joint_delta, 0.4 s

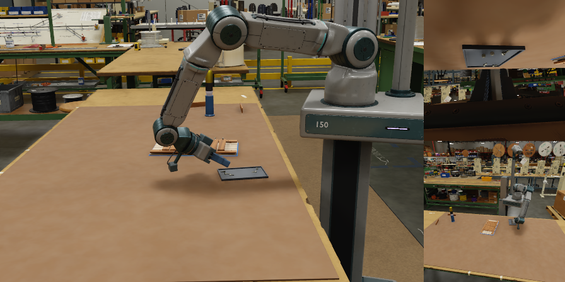R joints 56 75 -19 85 0 76 -22, 133 -366 47, -54 63 -55, -76 -65 0, 18. Torso joints 610. Base. Camera 1535 27 547, -92 -28 -28, -29 96 -2

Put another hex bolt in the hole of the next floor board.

R495516503490498494504500 B500500500
